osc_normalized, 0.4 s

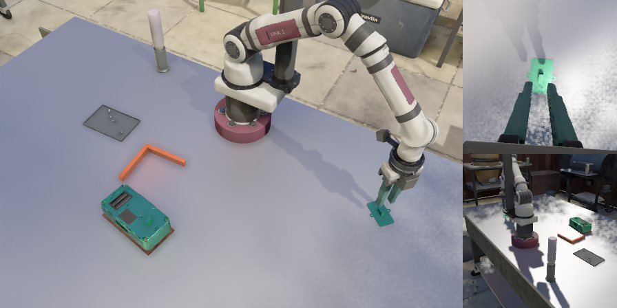R 100 460 62, 0 0 -100, -74 67 0, 22. Camera 783 442 936, -54 -34 -77, -52 86 -1

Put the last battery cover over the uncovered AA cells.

[-0.005, 0.005, -0.064, 0.000, 0.000, 0.000, 0.46]
